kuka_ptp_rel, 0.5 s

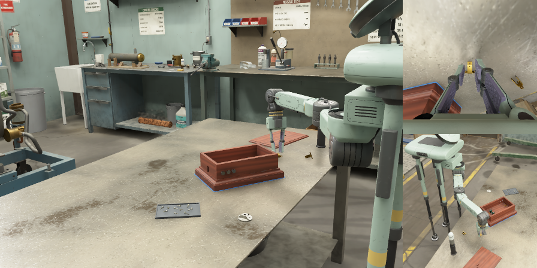R joints 67 94 -92 38 -81 105 23, 660 -475 797, -15 19 -97, -78 -62 0, 22. Torso joints 581. Base. Camera -36 1133 1359, 55 -79 -27, -82 -57 -3

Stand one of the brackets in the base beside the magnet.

PTP_REL {A1 1.05, A2 -0.76, A3 -0.13, A4 2.25, A5 -0.09, A6 -0.92, A7 1.13}
